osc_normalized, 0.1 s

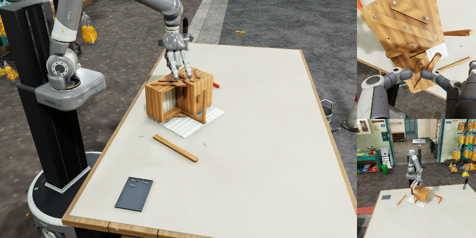R 495 248 228, 5 -7 -100, 76 -64 9, 16, tips 0 -21 158, 30 124 157, 0 19 160, -30 124 157. Base. Camera 1168 -934 855, -40 73 -55, 88 48 0

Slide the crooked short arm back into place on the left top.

[-0.007, 0.026, 0.007, 0.019, 0.015, 0.190, 0.79, 0.000, 0.000, 0.000, 0.000, 0.000, 0.000, 0.000, 0.000, 0.000, 0.000, 0.000, 0.000, 0.000, 0.000, 0.000]
